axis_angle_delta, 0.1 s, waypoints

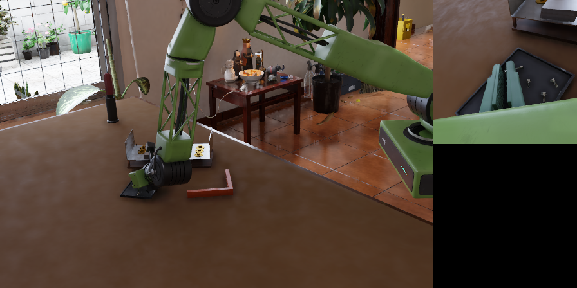R 938 -35 11, 57 -69 -45, -77 -64 0, 8. Base. Camera 608 1386 725, 5 -92 -39, -100 -4 -4

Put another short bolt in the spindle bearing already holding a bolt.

position: 0.0 0.1 -0.2; gripper: 0.0
base: 0.1 -0.1 0.1
